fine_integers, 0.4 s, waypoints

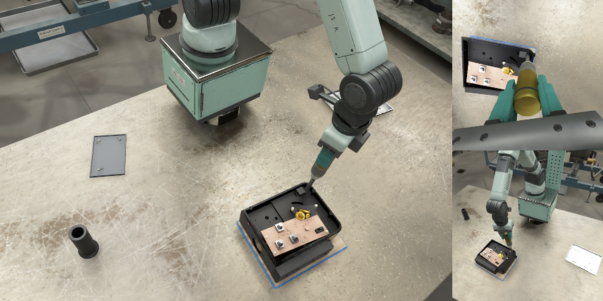R 457 -15 247, -7 8 -99, -25 96 9, 33. Camera 662 -489 829, -46 40 -80, 57 82 8
45717,-1514,24655,4003,-30564,-1315,3336

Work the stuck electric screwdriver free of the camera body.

45962,-1519,24653,3968,-30373,-1362,0
